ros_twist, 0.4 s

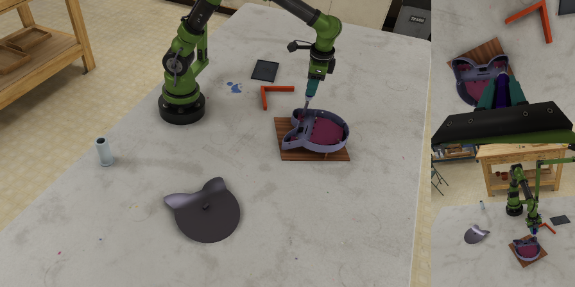R 419 119 161, -4 10 -99, -21 97 10, 28. Camera 542 -841 811, -31 64 -70, 90 44 1

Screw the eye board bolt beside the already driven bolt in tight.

twist: {linear: {x: -0.014, y: 0.029, z: 0.007}, angular: {x: -0.23, y: -0.10, z: -0.01}}
gripper: {position: 0.000}
